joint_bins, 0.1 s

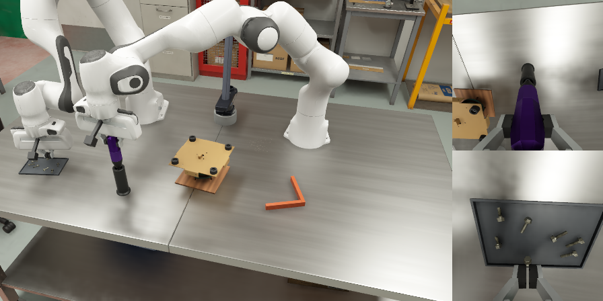R joints -58 24 23 145 -36 16 -196, 446 -571 793, 0 0 -100, 24 -97 0, 3. L joints 52 45 -1 69 1 67 47, 530 -231 972, 0 0 -100, -7 -100 0, 34. Camera 1357 329 1653, -77 -19 -61, -24 97 1

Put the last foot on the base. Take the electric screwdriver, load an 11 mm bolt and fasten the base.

128 122 131 132 137 129 140 0 128 126 128 123 128 135 128 0
